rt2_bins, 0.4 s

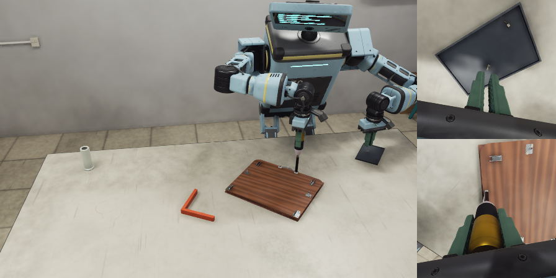R 511 -127 173, 0 1 -100, 87 -50 -1, 35. L 367 243 45, 0 0 -100, 18 -98 0, 8. Base. Camera 1791 -573 995, -85 6 -52, 8 100 -3

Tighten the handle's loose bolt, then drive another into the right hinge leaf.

0 128 128 125 128 128 128 198 128 128 128 128 128 128 234 128 128 128
